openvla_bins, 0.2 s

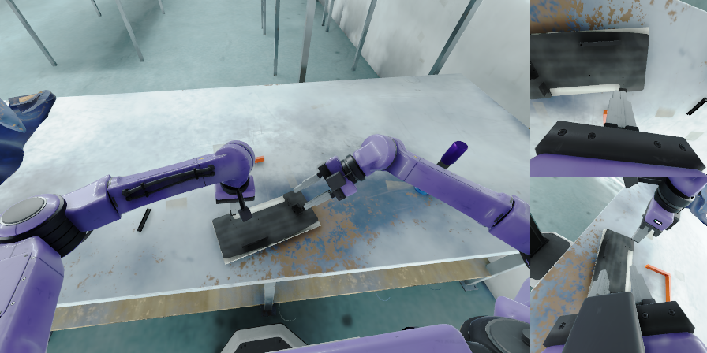R 101 52 608, -78 50 39, -53 -85 3, 39. L -84 87 658, -10 56 82, -98 7 -17, 0. Base. Camera 675, 0 -62 -78

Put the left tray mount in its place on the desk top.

128 128 128 128 128 128 106 126 135 139 123 122 106 0 128 128 128
